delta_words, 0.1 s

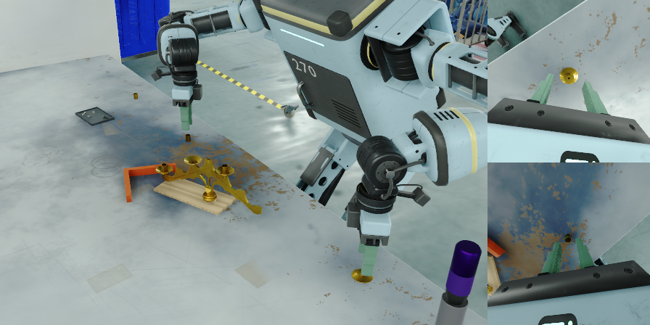R -158 627 1372, 0 100 0, 12 0 99, 28. L 234 639 790, -1 100 0, -12 0 -99, 55. Base. Camera 1442, 0 48 88, 100 -1 0

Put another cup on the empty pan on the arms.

R down 5
